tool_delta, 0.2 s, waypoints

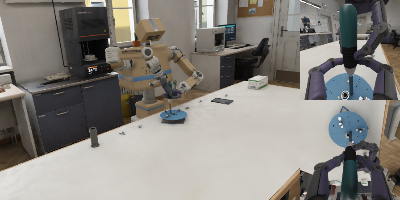R 97 460 1535, 41 90 15, -33 0 94, 24, tips 0 -20 145, 0 21 146. L 94 486 1525, -43 -1 -90, -90 0 43, 24, tips 0 21 129, 0 -20 130. Base. Camera 643, -2 31 95, 100 7 0

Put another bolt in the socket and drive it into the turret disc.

R501500501500500500485t500527487i500459477 L498501499500500500485t500484491i500526484
